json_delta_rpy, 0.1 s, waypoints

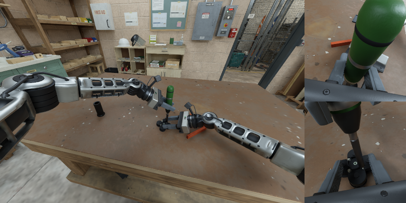R 521 -41 32, 25 88 -40, 96 -27 0, 50. L 531 -60 138, 4 -87 -50, -100 -5 -1, 32. Base. Camera 126 7 444, 82 6 -57, 8 -100 0

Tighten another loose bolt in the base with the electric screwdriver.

{"right": {"position": {"x": -1.4, "y": -1.5, "z": -13.7}, "rotation": {"roll": -1.6, "pitch": 0.4, "yaw": 0.1}}, "left": {"position": {"x": 4.0, "y": 0.3, "z": -2.0}, "rotation": {"roll": -0.1, "pitch": 0.4, "yaw": 0.0}, "grip": 0.19}}
